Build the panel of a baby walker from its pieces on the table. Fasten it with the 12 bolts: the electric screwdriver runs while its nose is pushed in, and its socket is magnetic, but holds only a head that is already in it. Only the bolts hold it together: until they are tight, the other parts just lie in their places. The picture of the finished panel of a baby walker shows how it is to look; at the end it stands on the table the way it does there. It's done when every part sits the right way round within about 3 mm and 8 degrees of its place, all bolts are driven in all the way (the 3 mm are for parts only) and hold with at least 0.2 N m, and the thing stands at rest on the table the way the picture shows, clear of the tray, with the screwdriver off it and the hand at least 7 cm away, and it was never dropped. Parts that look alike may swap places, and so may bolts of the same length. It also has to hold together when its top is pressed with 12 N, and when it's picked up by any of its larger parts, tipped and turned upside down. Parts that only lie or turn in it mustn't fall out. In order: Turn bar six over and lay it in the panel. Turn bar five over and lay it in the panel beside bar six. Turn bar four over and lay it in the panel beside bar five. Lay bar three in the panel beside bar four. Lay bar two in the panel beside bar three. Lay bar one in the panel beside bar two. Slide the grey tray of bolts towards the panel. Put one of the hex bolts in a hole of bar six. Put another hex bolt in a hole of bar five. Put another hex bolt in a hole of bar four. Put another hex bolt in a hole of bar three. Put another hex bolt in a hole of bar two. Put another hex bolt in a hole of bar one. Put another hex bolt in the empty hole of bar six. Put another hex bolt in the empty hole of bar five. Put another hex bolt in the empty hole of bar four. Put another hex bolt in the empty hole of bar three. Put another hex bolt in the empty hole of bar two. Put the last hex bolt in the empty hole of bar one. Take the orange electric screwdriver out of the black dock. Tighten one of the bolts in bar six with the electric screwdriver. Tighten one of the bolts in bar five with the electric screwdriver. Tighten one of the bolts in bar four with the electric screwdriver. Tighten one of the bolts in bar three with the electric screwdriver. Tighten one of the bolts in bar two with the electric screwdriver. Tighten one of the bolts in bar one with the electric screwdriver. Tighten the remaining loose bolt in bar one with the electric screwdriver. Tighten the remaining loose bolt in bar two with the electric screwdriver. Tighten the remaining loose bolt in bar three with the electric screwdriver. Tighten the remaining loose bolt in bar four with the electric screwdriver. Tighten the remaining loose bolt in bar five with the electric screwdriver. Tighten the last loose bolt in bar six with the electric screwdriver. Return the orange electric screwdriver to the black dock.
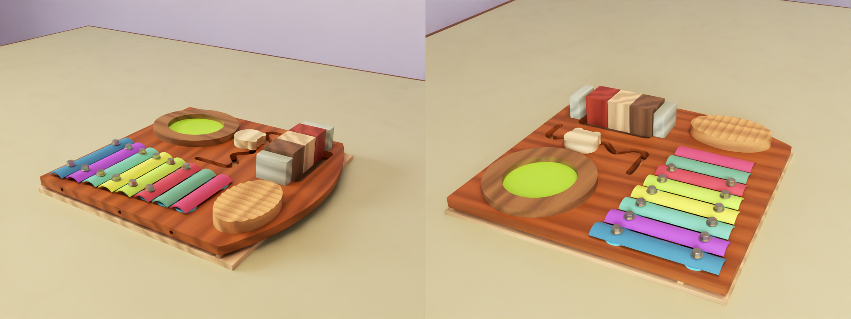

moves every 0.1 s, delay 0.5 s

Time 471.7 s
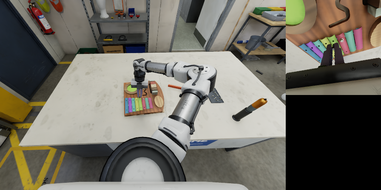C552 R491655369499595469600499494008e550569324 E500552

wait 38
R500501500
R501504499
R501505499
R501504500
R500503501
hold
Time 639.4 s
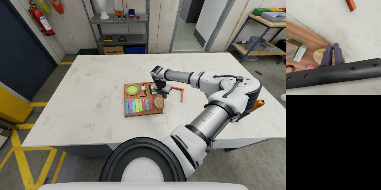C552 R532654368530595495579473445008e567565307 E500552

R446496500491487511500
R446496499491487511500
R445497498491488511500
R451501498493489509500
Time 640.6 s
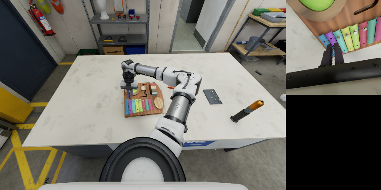C552 R473657367499595469600499494008e542582330 E500552

hold
hold
hold
hold
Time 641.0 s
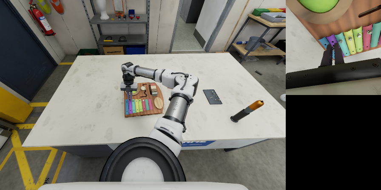C552 R473659367499595469600499494008e542583330 E500552

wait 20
R499502502
R499503503
R499504502
R499504501
R499504501
R500504501
R500503500
R500502500
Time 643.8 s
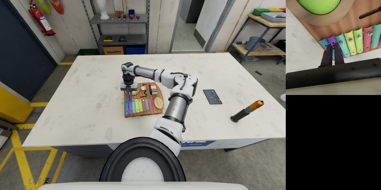C552 R473660368499595469600499494008e541583330 E500552

R500502500
R500502500
R500503499
R500504500
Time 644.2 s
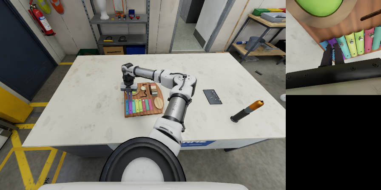C552 R473662368499595469600499494008e541584330 E500552

R500500500
hold
hold
hold
hold
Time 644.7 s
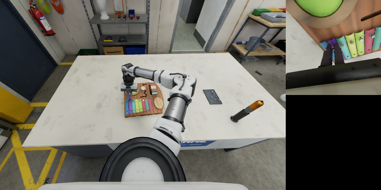C552 R473662369499595469600499494008e541584331 E500552

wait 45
R501499499
R501498499
hold
R500501500
hold
hold
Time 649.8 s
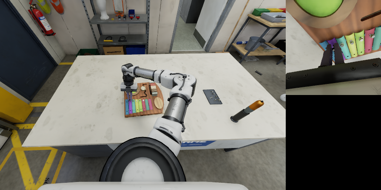C552 R473662368499595469600499494008e541584330 E500552

R500501500
R499502500
R499502500
R500502500
